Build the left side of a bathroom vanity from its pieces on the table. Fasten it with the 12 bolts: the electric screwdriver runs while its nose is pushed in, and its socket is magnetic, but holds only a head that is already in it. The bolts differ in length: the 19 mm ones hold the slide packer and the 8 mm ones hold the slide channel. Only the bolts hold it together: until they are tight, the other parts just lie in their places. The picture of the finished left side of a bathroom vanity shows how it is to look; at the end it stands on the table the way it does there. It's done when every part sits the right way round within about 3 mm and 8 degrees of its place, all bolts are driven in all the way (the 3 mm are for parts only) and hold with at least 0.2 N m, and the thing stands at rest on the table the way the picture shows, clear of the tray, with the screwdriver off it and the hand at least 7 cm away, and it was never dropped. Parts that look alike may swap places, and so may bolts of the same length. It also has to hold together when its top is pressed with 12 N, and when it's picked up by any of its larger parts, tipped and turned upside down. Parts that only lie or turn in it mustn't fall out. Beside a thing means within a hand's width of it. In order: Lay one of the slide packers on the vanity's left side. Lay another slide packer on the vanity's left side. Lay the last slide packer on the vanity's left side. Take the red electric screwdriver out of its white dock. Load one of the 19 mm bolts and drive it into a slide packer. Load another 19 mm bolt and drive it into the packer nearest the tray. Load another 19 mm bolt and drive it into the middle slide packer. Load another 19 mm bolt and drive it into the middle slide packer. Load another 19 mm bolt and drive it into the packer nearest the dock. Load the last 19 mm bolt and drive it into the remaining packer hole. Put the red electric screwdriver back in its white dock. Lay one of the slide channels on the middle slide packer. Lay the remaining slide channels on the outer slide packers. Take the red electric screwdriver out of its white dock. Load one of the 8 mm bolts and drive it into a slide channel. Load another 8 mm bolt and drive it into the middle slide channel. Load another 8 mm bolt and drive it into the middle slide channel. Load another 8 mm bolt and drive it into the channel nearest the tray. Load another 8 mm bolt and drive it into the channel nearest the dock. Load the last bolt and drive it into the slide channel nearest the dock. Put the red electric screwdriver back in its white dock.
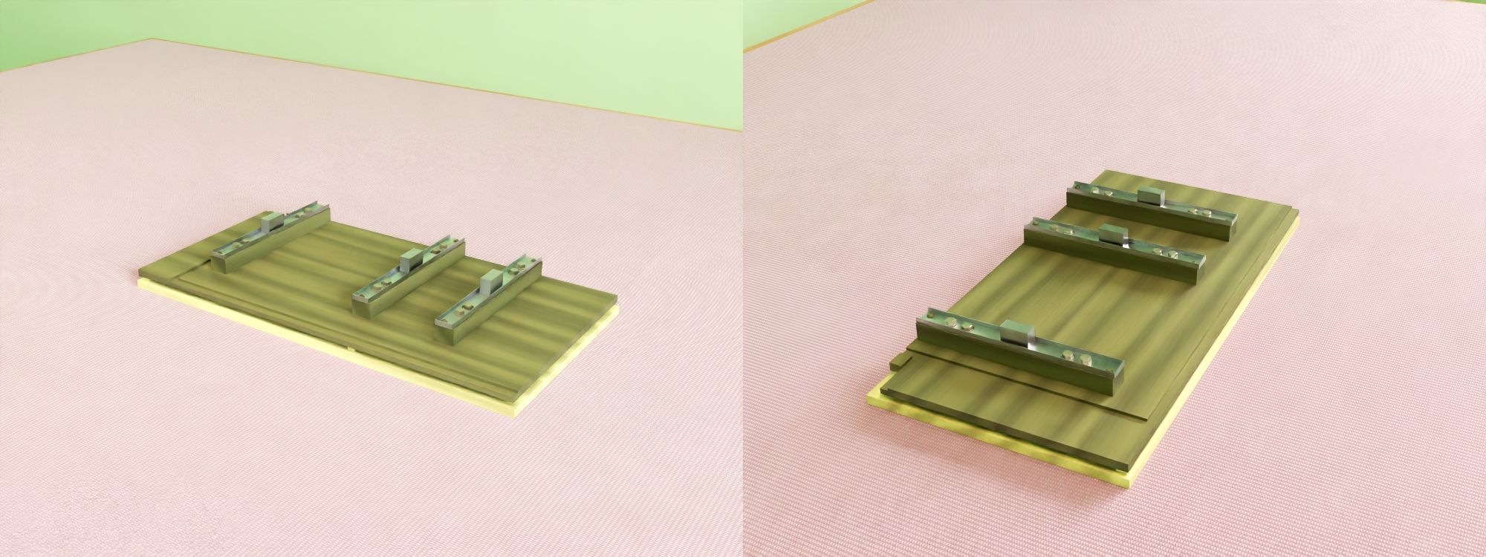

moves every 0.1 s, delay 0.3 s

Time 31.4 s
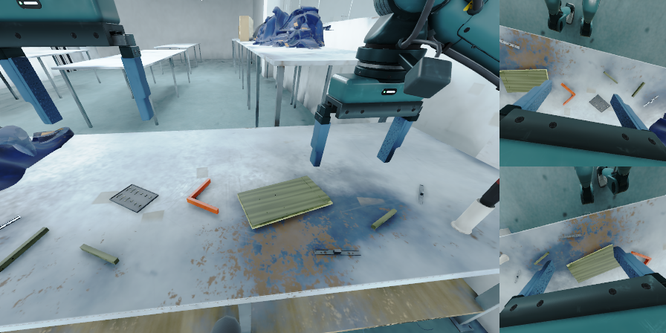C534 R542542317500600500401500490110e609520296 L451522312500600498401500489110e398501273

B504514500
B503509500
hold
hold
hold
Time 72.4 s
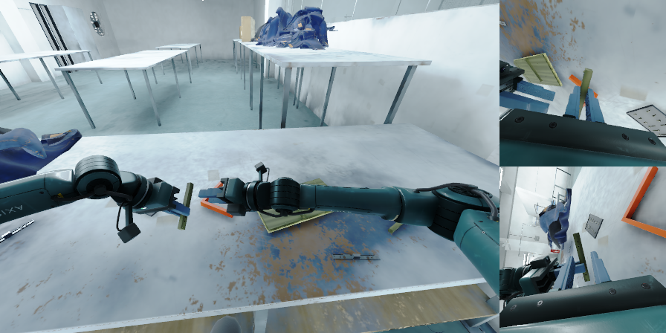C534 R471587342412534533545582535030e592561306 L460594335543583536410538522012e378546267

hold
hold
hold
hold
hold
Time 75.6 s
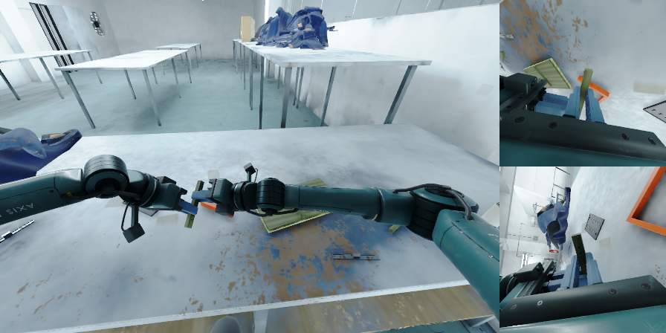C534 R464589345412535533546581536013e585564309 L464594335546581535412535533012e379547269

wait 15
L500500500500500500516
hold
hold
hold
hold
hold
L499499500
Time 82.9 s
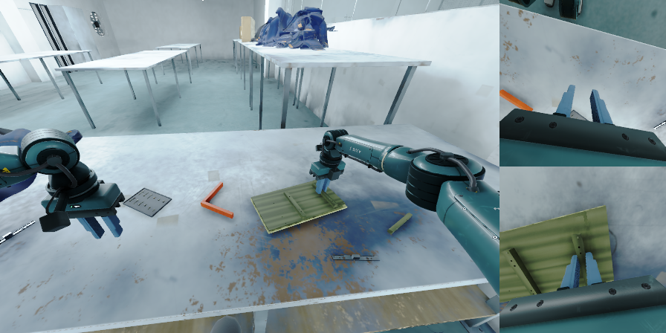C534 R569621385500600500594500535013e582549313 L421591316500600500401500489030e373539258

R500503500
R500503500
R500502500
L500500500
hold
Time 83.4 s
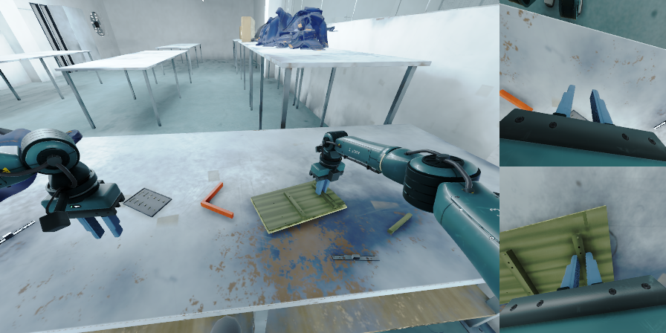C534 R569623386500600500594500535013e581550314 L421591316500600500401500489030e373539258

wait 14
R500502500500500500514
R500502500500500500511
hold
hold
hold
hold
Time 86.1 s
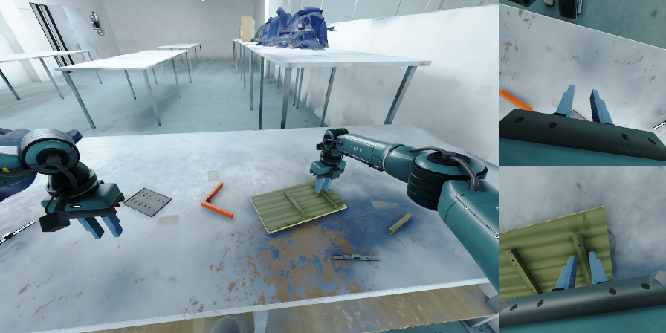C534 R569619385500600500594500533024e583548313 L421591316500600500401500489030e373539258

R518496487499541500500
R517497488500540500500
R515498490500535500500
R512498492500529500500e512493493
R509499493500521500500
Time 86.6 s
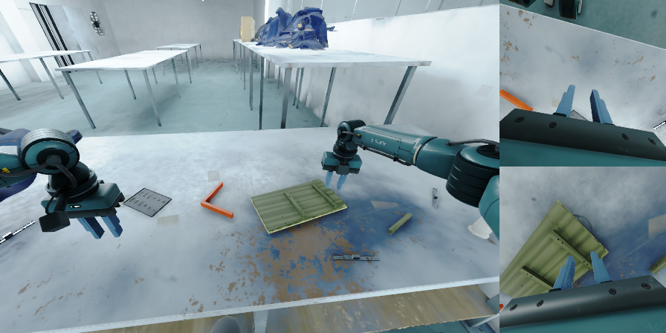C534 R577611380500600500596500472030e595543308 L421591316500600499401500489030e373539258

R505499496500513500500
R502500498
hold
hold
hold
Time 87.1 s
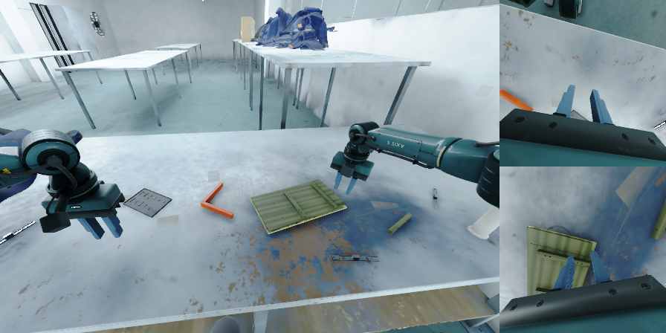C534 R583611375500600501574501432030e602541304 L421592316500600500401500489030e373539258

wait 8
B500500499
B500500490
B500500473
B500500454
B500500441
R501500500 B500500437
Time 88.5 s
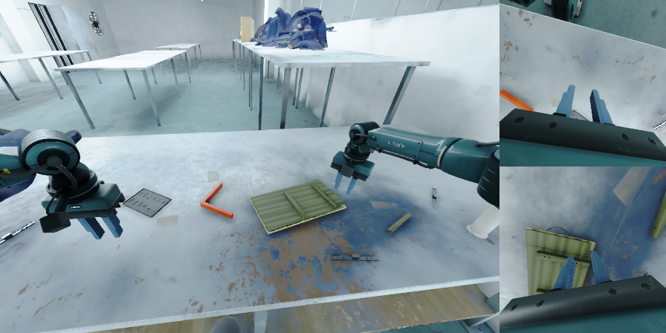C534 R583611375500600500573500432030e602541304 L421592316500600500401500489030e373539258

B500500441
B500500452
B500500469
hold
hold
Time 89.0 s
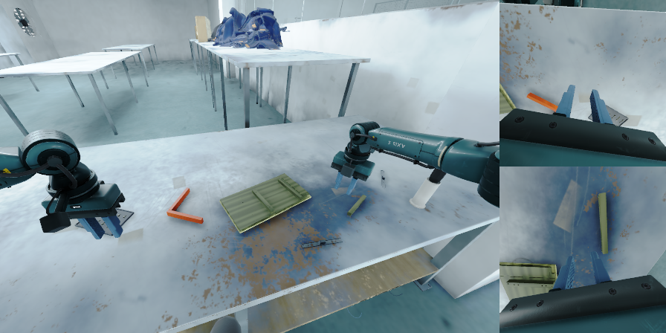C534 R583611375500600500573500432030e602541304 L421592316500600499401500489030e373539258

hold
hold
hold
hold
hold
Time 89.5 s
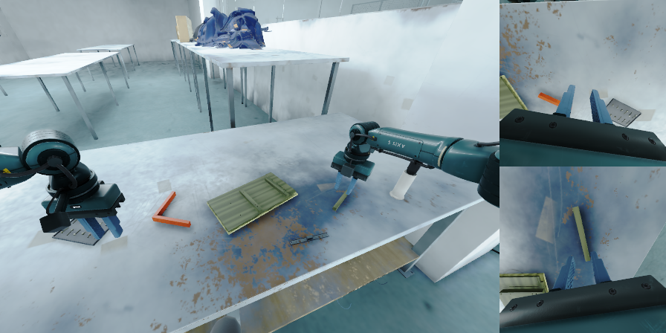C534 R583611375500600500573501432030e602541304 L421592316500600499401500489030e373539258

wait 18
R500501500
R501506500
R502512500
R503517500
R503519499
R502517500
R501512500
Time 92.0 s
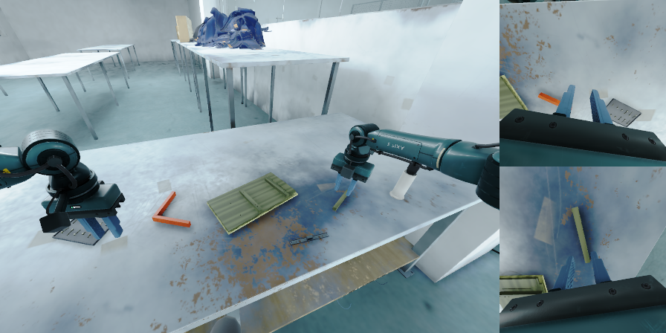C534 R583613375500600500573501432030e602542304 L421592316500600500401500489030e373539258

R500506500
hold
hold
hold
hold
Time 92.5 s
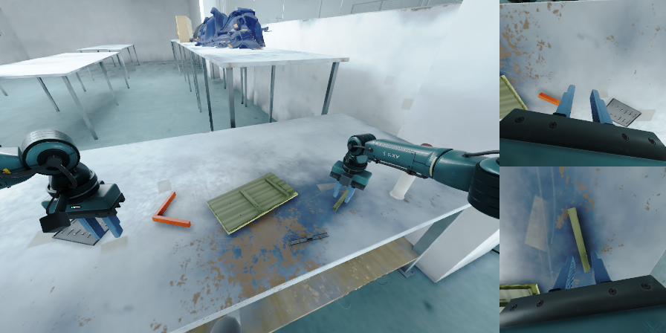C534 R584620375500600500573500432030e601545305 L421592316500600500401500489030e373539258

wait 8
R500502500
R501506500
R501510501
R500511501500501500500
R499510501
R500508500
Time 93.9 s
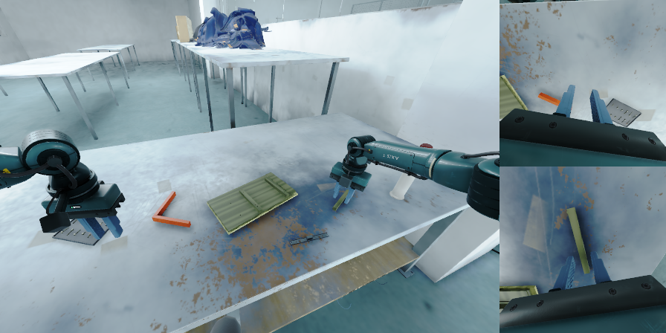C534 R584622375500600500573500432030e601546305 L421592316500600500401500489030e373539258

R501507500
hold
hold
R499499500500500500470
R500500500
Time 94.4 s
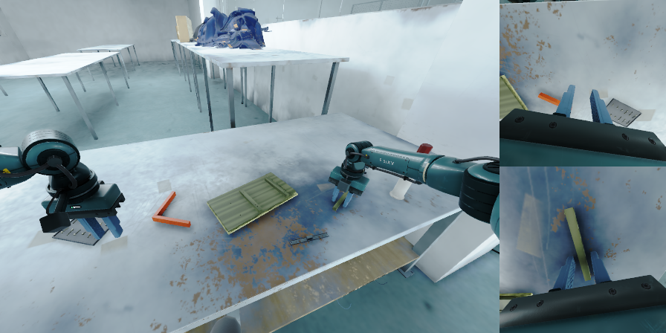C534 R584627375500600500572500431030e599548305 L421592316500600500401500489030e373539258

hold
R500501500
hold
hold
hold
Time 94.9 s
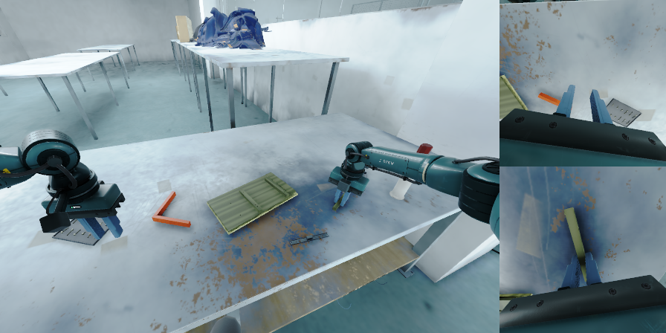C534 R584627375500600500572500431012e599549305 L421592316500600500401500489030e373539258

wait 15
R500498500 L502500501
R499491499 L507499504498499499500
R496481499500499501500 L515499509497498497500
R485473495499497506500 L526497516494497494500
R471470490498495512500 L536496521492496493500
R457476486498493517500 L542494525491495492500
R448482482497491520500 L545494526491495491500
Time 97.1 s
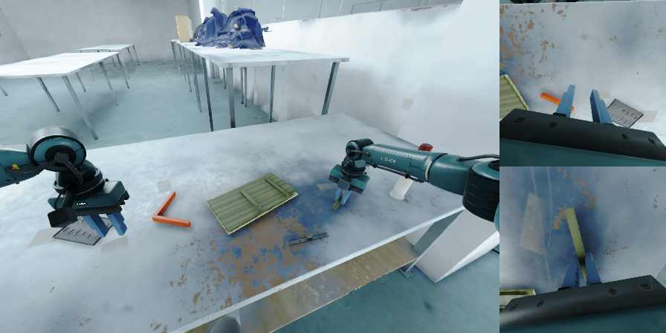C534 R583623375499600500573501431012e600547305 L424591318502600497401502487030e374539261

R445486480497490521500 L546495526491494490500
R444487478497491522500 L548496526491494491500
R444487478497491523500 L548495526491495491500e538501533
R445485479497491523500 L547493526491495491500
R445485480498490523500 L546493527491494490500
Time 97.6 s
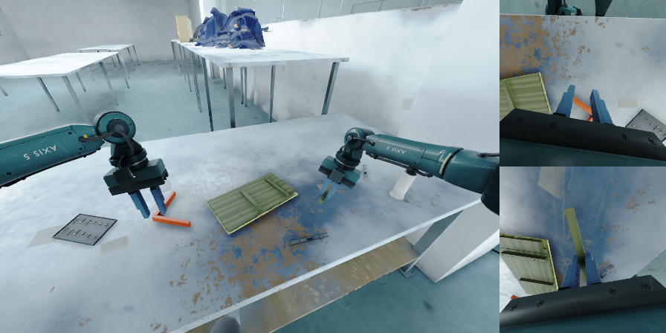C534 R562611367471596495578520441012e605545302 L446589330518597482404514477030e388540281

R444486480497490522500 L545494527491494491500
R444486479497490522500 L542495525492495492500
R445486479497491522500 L538497519493496493500
R446485478497491523500 L530503512495497494500
R446484478497491522500e484518507 L523509505497498496500
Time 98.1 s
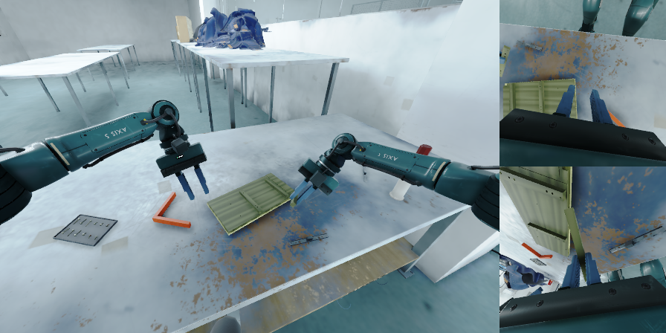C534 R532605356438577482574548453012e604551302 L470586344535588469410524464030e411543297

R449486480498491521500 L514511501
R454487481498492519500 L507509498
R462489485498494516500 L502504498500499500500
R471492488499495512500
R479494491499496508500
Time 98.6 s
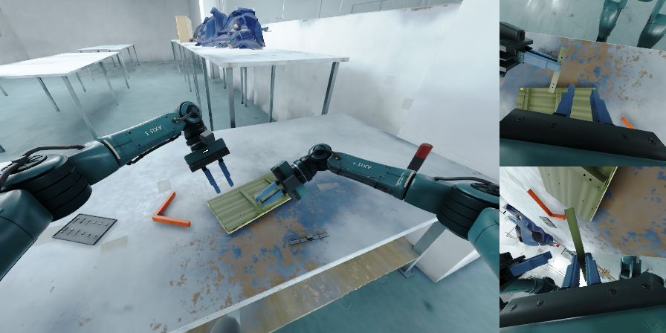C534 R504596345418547466557572461012e596560305 L484587350544582463414528458030e426545303

R487495494499498505500 L500500501
R494497497
R498499499500500501500
hold
hold
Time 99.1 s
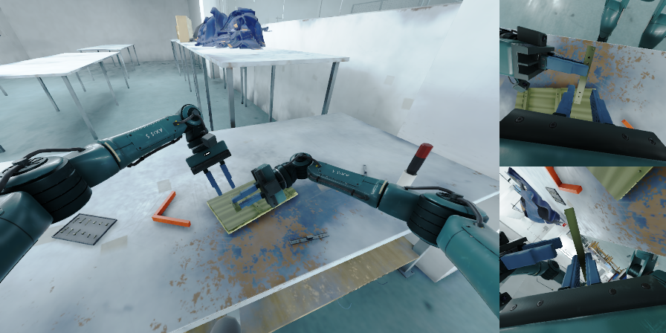C534 R490592339414529458545581463012e588566307 L485588350545582463414528457030e425546302

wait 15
L500498501500501501500
L500494504500502502500
L503494505499503504500
L505499503499504505500
L506504500499503504500
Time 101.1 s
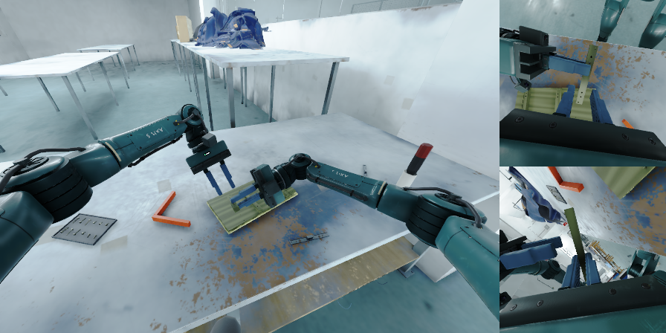C534 R489592338414528458545582463012e588567307 L485588350544582463414528458030e426545303

L505506499
L503505498
hold
L500501500
hold
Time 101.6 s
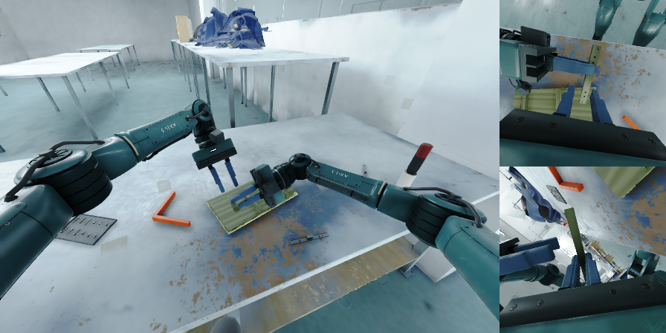C534 R489592338414528458544582463012e588567307 L487588351538584460410522462030e434544304

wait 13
L500501499
L502506497
L504511495
L506513495
L505511495
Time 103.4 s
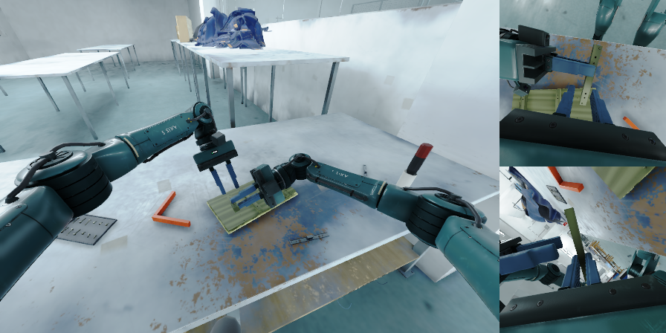C534 R489592338414528458544582463012e588567307 L488589350538584460410522461030e434544304

L505509496
L503507497
L503505498
L502504498
L502503498500501500470
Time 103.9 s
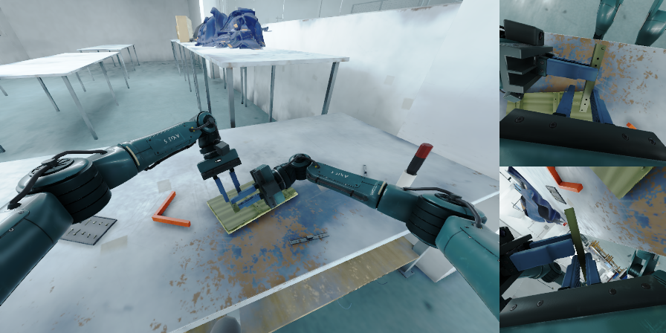C534 R490592338414529458545581463012e588567307 L490594348538584460410522461030e432547304

L501503498
L502503498
hold
hold
hold
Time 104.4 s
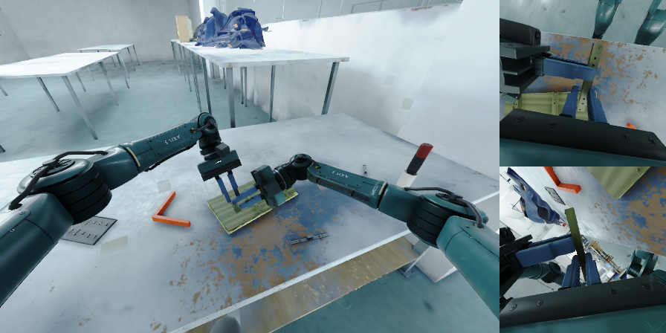C534 R490593338414529458546581463012e588567307 L490595348537584460410521462014e432547304

hold
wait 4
L503503499500500500530
hold
hold
hold
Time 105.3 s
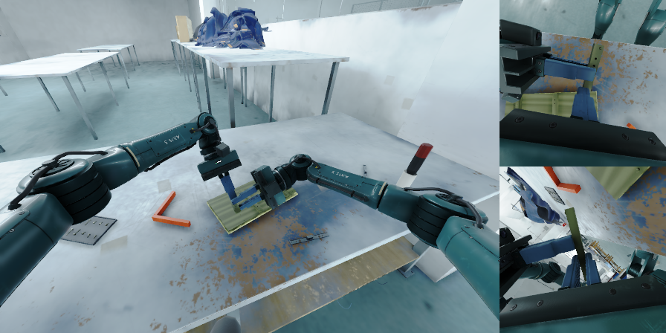C534 R490593338414529458546581463012e588567307 L490595348537584460410522462000e432547304

hold
hold
hold
hold
hold
hold
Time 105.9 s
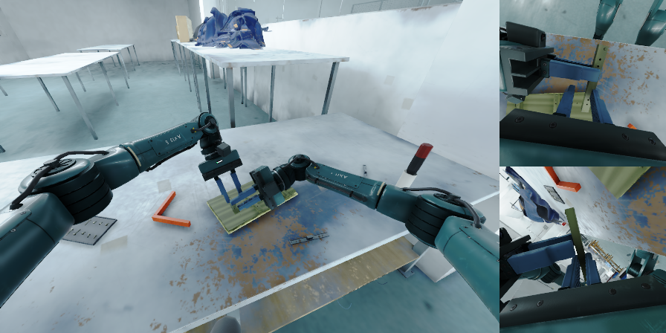C534 R489593338414529457546581463012e587567307 L491594348538584460410522462030e433547304

hold
L498501500
L497496502
L495492504
L494489505
L495488506
L497489504
L498493502
hold
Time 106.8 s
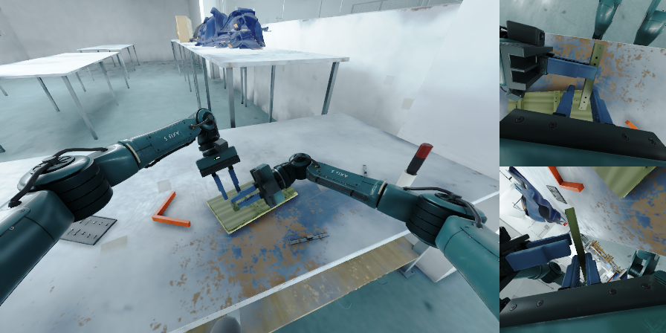C534 R489592338414528458544582463012e588567307 L489592349537584460410522462030e433546304

hold
L500500501
hold
L500500500
hold
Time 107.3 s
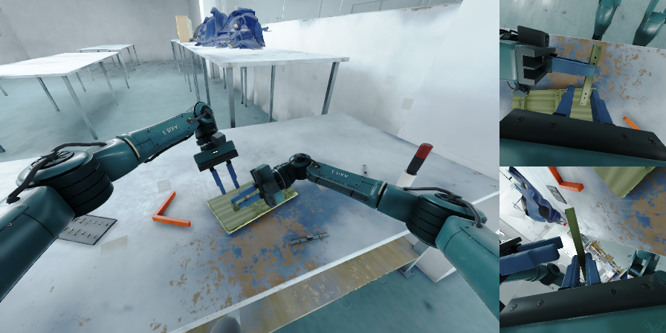C534 R489592338414528458544582463012e588567307 L488589350537584460410522462030e434544304

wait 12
L502504498
L503510496
L504513494499500499500
L504512495e496504499
Re499499500 L505510495
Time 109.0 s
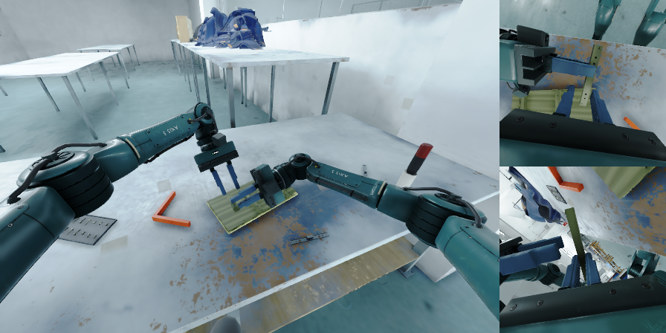C534 R489592338414528458544582463012e588567307 L488590350537584460410522462030e434544304

L504508496
L503505496
L502506497
hold
L502503498500500500470
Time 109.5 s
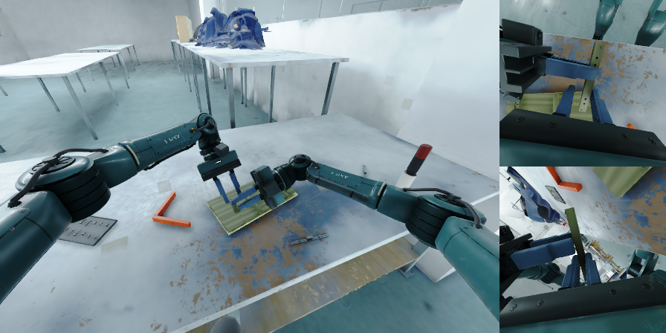C534 R490593338414529458546581463012e588567307 L490595348538583460410522462030e432546304

hold
hold
hold
hold
hold
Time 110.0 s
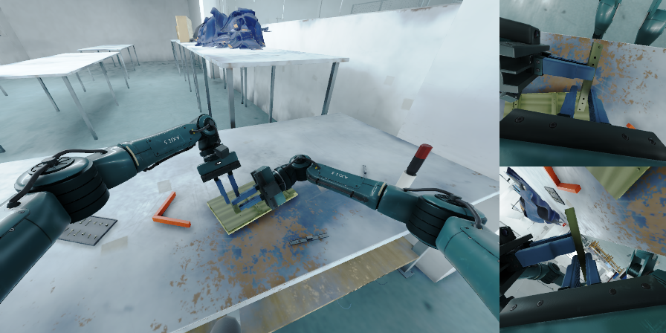C534 R490593338414529458546581463012e588567307 L489596348537584460410522462018e432547304

hold
R500500500500500500500 L500500500
hold
hold
hold
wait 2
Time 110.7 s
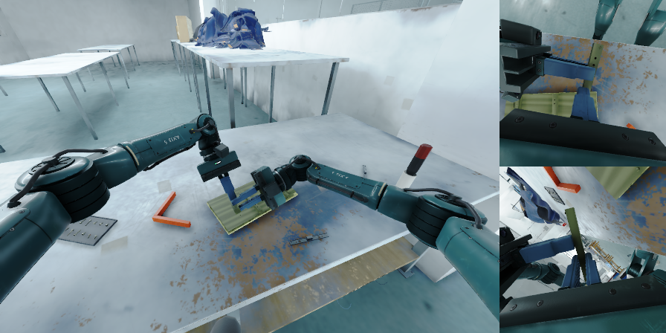C534 R490593338414529458546581463012e588567307 L490595348538583459410522462000e432546304

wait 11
L500500500500500500530
R499497500500500501500 L498496501
R498495500501500502500 L495491503501499499500
R498495500 L490485506501498498500
L486481507501497497500
L488484505501497496500
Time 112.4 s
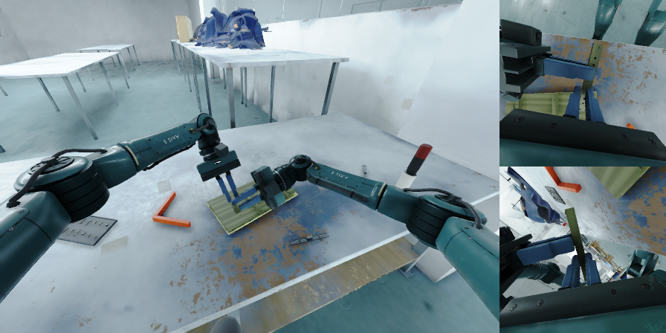C534 R490593338414528458545581463012e588567307 L489594348538583460410522462016e432546304

L492492501501497497500
L498500498501498498500
L502504497
L503504498
hold
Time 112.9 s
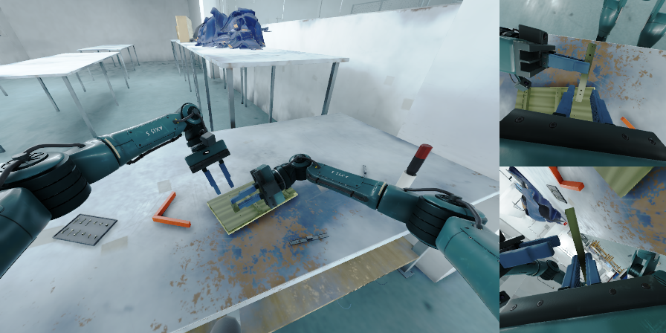C534 R489592338414528458544582463012e588567307 L484588350544582463414528458030e426544303

hold
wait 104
L501502499
L504507496499500500500
L506511494
L507512494
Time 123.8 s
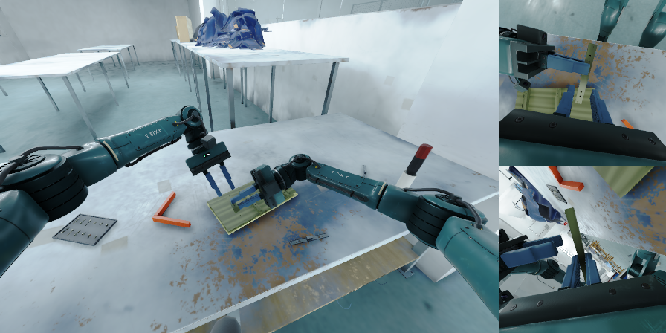C534 R489592338414528458544582463012e588567307 L485589349545582464414528458030e424545302

L506511495499500500500
L506510495
L505508496
L502504498
hold
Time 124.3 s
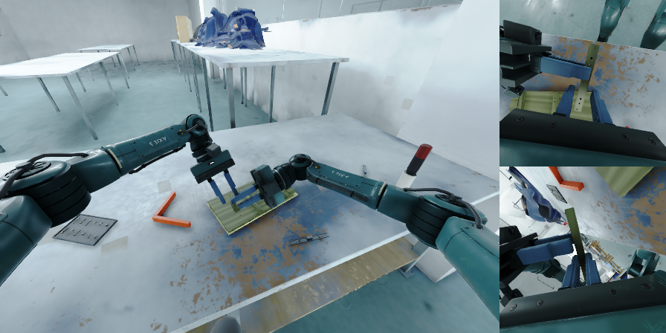C534 R489592338414528458544582463012e588567307 L488594347545581462414528457030e424547302

L500500500500500500470
L500500500
hold
hold
hold
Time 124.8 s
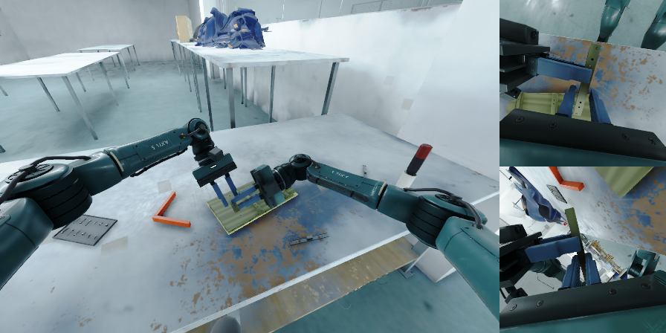C534 R489592338414528458544582463012e588567307 L489596346545581462414527457021e425549302

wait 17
R500500500500500500516
hold
hold
hold
hold
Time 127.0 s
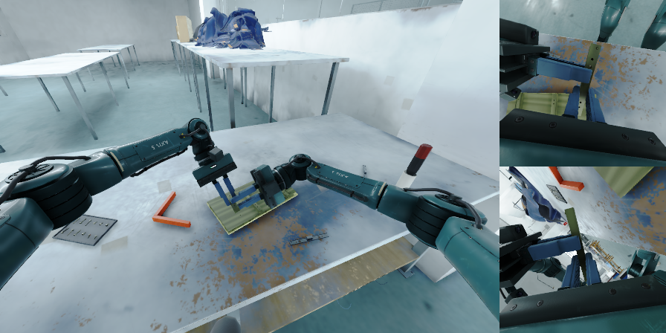C534 R489592338414528458544582463017e588567307 L489596346545581462414528457013e425549302

hold
R502500500
R508497503
R517495508500500500524
R529492512502501498500
R539492514504502495500 L500501501501500501500
R548493514507503492500 L499505506503498504500
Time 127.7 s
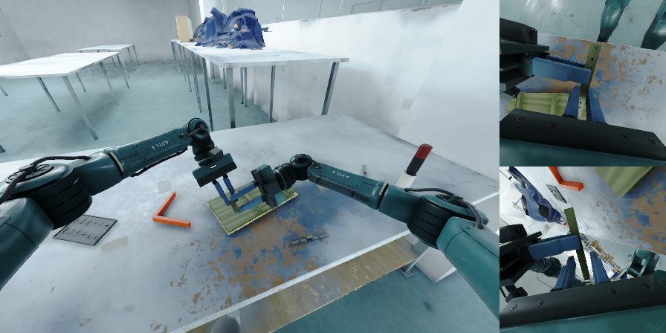C534 R491592338414528458544582463028e588567306 L489596346545581462414527457013e425549302

R554495515510504488500 L499510512505496508500
R556496514511505486500 L498516521508494513500
R556496513512505485500 L498521527511492517500
R558497513513505485500 L497525531514490520500
R559497514513506484500 L497525532514490521500
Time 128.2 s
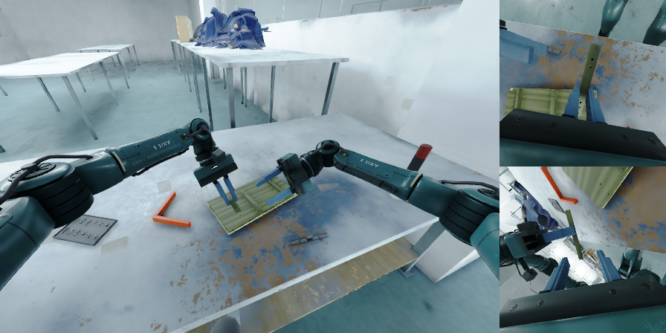C534 R512588346416541466552580469052e600559303 L488598348541585466414524456013e426548302

R558496514513506484500 L496523529513491519500
R557495515513506484500 L496522524511492516500
R558494515513506484500 L496521517508494512500
R558494515513506484500 L499520510505497507500
R558494514513505484500e515486482 L500518504503499503500
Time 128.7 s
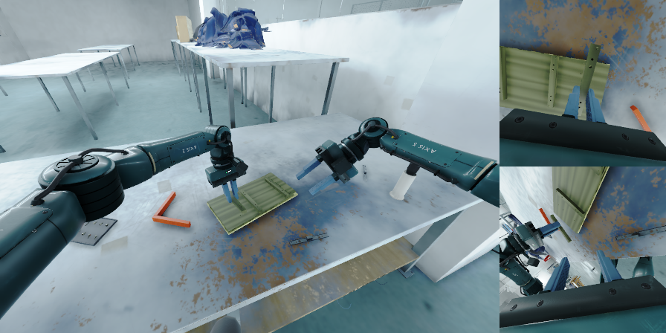C534 R542586353428569487570569480052e614549293 L487610363513599490416505446013e440546305

R558494514513505484500 L500515501
R559494514513506485500 L500510500
R560494514513506485500 L500506500500500500500
R561493514513506484500
R560492515513506484500
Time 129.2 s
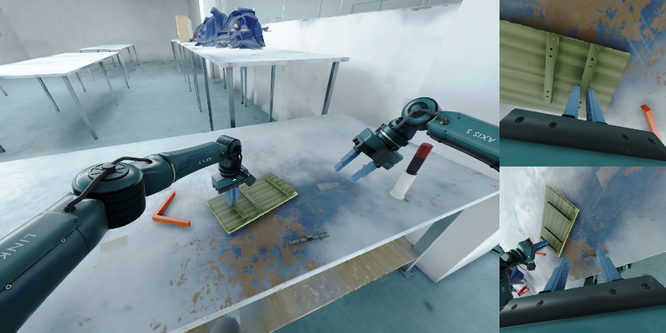C534 R573582361451586512585551486052e622541284 L486619368501600499419500441013e448550304

R560492515513507484500
R560492515513507484500
R559492514513506484500e506496487
R560491514513506485500
R556491512513506485500
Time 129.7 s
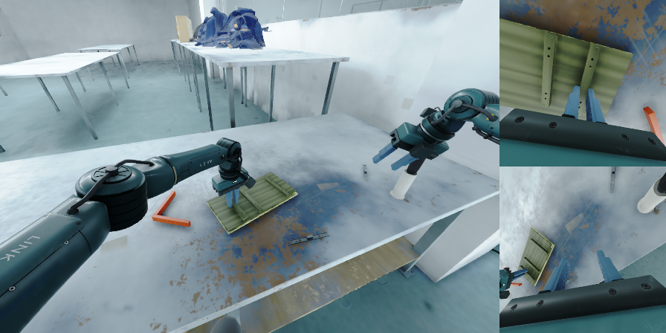C534 R604578369478590537595529486052e627540275 L486621368501600499419500441013e448551304

R550493510512505486500
R541497511509504489500
R532501512507503492500
R518505512504502495500
R507508509
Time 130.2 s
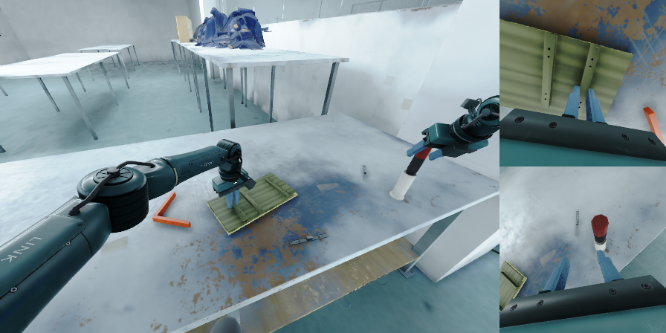C534 R634574376506581558598507480052e630540270 L486622368501600499419500441013e449551304

R502506505
hold
hold
hold
hold
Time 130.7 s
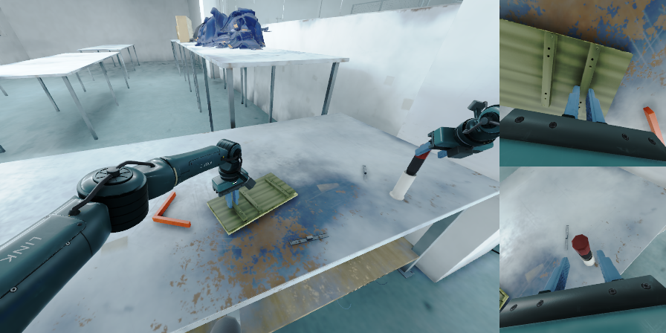C534 R643576381514577562597501477052e629541272 L486622368501600499419500441013e449551304

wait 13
R501504504 L500501500
R502509508 L500502501
R502515511 L500503501
R503516511 L500503501
R503516512 L500503500
R504515513501500500500 L500503500
